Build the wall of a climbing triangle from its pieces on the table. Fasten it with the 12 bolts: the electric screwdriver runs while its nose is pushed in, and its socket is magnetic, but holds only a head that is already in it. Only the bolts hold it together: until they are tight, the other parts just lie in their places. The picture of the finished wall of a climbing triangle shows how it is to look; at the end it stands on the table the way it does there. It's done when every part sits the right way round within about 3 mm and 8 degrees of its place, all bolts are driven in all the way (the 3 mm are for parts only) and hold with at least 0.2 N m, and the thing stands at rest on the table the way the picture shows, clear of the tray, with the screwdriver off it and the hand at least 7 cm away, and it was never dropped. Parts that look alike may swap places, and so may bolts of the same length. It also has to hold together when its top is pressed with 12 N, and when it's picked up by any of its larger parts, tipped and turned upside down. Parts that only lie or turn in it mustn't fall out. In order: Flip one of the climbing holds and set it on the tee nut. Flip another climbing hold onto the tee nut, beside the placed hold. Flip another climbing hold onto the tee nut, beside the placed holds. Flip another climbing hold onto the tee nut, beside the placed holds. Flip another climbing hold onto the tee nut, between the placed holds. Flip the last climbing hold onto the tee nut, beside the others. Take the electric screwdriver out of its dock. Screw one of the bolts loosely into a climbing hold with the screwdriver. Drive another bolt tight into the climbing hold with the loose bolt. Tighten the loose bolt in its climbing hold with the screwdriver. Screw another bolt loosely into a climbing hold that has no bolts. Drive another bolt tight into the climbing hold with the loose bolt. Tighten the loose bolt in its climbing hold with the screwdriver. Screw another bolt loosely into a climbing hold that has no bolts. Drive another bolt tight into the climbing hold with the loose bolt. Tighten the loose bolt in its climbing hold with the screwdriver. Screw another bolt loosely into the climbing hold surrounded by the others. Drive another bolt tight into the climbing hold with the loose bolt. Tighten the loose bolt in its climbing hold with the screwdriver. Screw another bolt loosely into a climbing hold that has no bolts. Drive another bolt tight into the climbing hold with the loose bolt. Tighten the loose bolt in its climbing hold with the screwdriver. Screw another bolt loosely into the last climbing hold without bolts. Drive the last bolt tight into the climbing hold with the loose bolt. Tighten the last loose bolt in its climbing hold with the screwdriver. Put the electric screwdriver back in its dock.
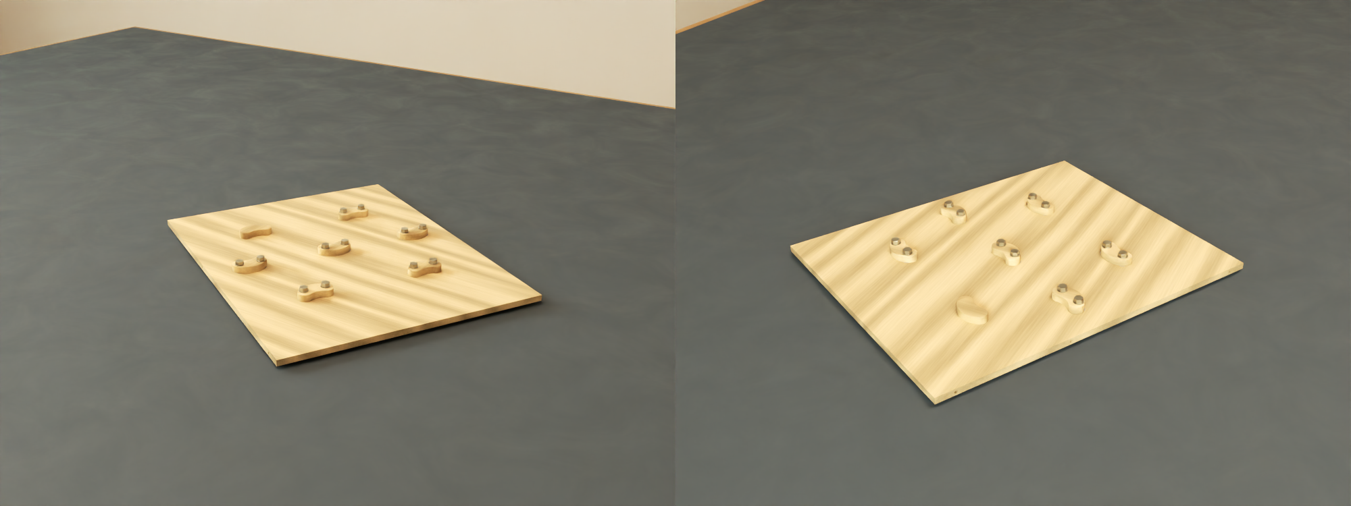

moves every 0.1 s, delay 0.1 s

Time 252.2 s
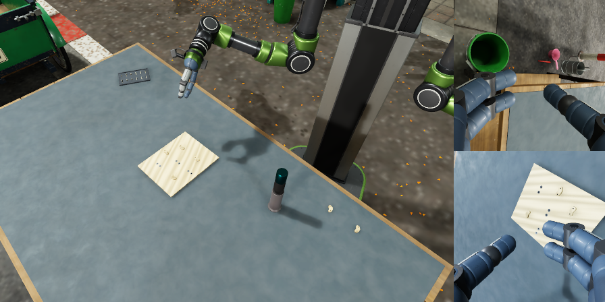C551 R460680461464578450509557582026t500478646i512521647m488521647e565669498 L703682341481578441441443443026t500522646i512479647m488479646e668669447

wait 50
L497500501499502498500
L490502501496505495500
L480504501492510490500
L468507501488516484500
L457510501484522478500
